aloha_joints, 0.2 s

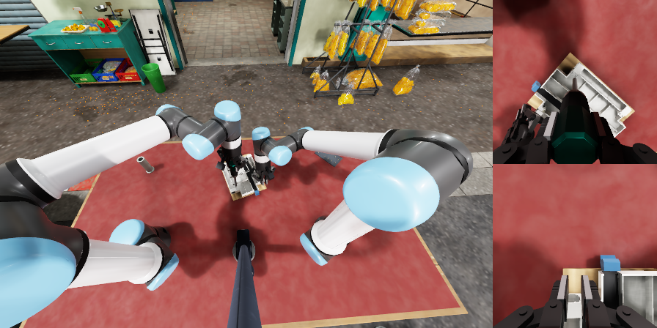R joints 27 5 124 110 88 9, 317 -125 84, -30 -10 -95, -31 95 0, 13. L joints 41 -4 107 101 90 11, 308 26 258, -3 1 -100, 50 86 -1, 33. Camera -89 -5 852, 56 -4 -83, -6 -100 0
[0.714, -0.068, 1.860, 1.758, 1.568, 0.188, 0.39, 0.479, 0.084, 2.156, 1.926, 1.531, 0.152, 0.15]

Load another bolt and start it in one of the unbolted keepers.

[0.715, -0.069, 1.858, 1.756, 1.568, 0.188, 0.00, 0.481, 0.097, 2.178, 1.968, 1.535, 0.155, 0.11]
